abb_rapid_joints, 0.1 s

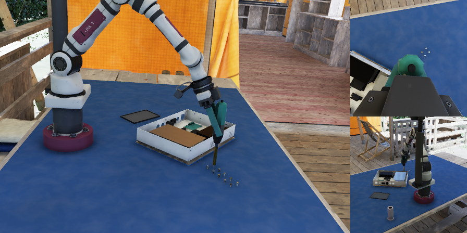R joints 16 34 100 -8 23 -2, 505 -145 134, 43 -14 -89, -30 -95 0, 34. Camera 283 -1167 557, 7 93 -35, 100 -5 8
MoveAbsJ [15.8,33.9,99.5,-7.6,22.7,-1.9], vmax, fine, tool0;
g_MoveTo 34.0;

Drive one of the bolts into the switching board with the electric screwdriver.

MoveAbsJ [15.8,33.7,99.6,-7.8,22.8,-1.8], vmax, fine, tool0;
g_MoveTo 0.5;
